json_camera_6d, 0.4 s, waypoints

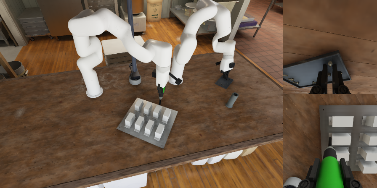R 122 -34 949, 4 71 70, -42 65 -63, 34. L 703 -156 1323, 13 87 47, 91 -29 29, 8. Camera 1624, 0 -70 -71
{"right": {"position": [0.122, -0.034, 0.949], "rotation": [0.904, 0.272, -0.329, -0.425, 0.648, -0.633], "gripper": 0.034}, "left": {"position": [0.703, -0.156, 1.323], "rotation": [-0.394, -0.387, 0.834, 0.910, -0.292, 0.295], "gripper": 0.008}}

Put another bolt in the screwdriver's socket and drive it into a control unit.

{"right": {"position": [0.122, -0.030, 0.954], "rotation": [0.905, 0.272, -0.328, -0.424, 0.648, -0.633], "gripper": 0.000}, "left": {"position": [0.703, -0.155, 1.324], "rotation": [-0.394, -0.387, 0.834, 0.910, -0.291, 0.295], "gripper": 0.009}}
